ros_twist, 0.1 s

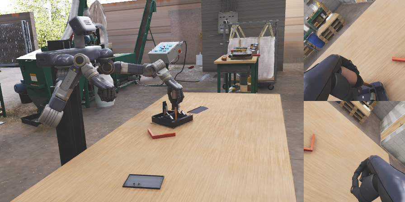R 383 -321 255, -1 1 -100, 100 0 -1, 0, tips 16 44 106, 19 50 107, 6 43 71, -10 41 63, -21 39 58. L 589 105 163, -1 -1 -100, -98 18 1, 27, tips 14 -24 124, 24 -66 126, 6 -67 125, -10 -43 56, -22 -42 51. Base. Camera 1099 -1510 580, -37 90 -23, 93 36 -6

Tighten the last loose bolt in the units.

right_twist: {linear: {x: 0.000, y: 0.000, z: 0.000}, angular: {x: 0.00, y: 0.00, z: 0.00}}
right_gripper: {position: 0.000}
right_thumb: {thumb_x: 0.000, thumb_y: 0.000, thumb_z: 0.000}
right_index: {index_x: 0.000, index_y: 0.000, index_z: 0.000}
right_middle: {middle_x: 0.000, middle_y: 0.000, middle_z: 0.000}
right_ring: {ring_x: 0.000, ring_y: 0.000, ring_z: 0.000}
right_little: {little_x: 0.000, little_y: 0.000, little_z: 0.000}
left_twist: {linear: {x: 0.000, y: 0.000, z: 0.000}, angular: {x: 0.00, y: 0.00, z: 0.00}}
left_gripper: {position: 0.012}
left_thumb: {thumb_x: 0.006, thumb_y: -0.031, thumb_z: -0.015}
left_index: {index_x: -0.001, index_y: 0.019, index_z: -0.009}
left_middle: {middle_x: 0.000, middle_y: 0.012, middle_z: -0.004}
left_ring: {ring_x: 0.000, ring_y: 0.000, ring_z: 0.000}
left_little: {little_x: 0.000, little_y: 0.000, little_z: 0.000}
cmd_vel: {linear: {x: 0.000, y: 0.000}, angular: {z: 0.00}}
